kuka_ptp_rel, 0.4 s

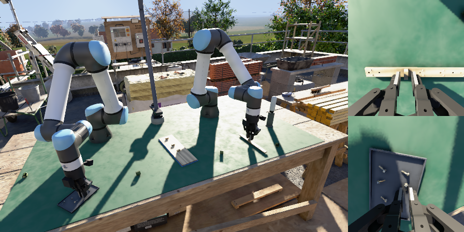R joints -24 20 118 138 90 13, 576 -506 33, -1 0 -100, 61 79 -1, 10. L joints -18 10 128 138 91 73, 514 434 46, 0 1 -100, 100 2 0, 21. Camera 1313 -318 676, -85 29 -43, 35 94 -5

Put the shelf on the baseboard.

R: PTP_REL {A1 0.02, A2 0.43, A3 0.20, A4 0.63, A5 0.00, A6 0.01}
R: GRIP(9.9)
L: PTP_REL {A1 0.02, A2 0.71, A3 0.17, A4 0.73, A5 0.02, A6 0.04}
L: GRIP(0.4)
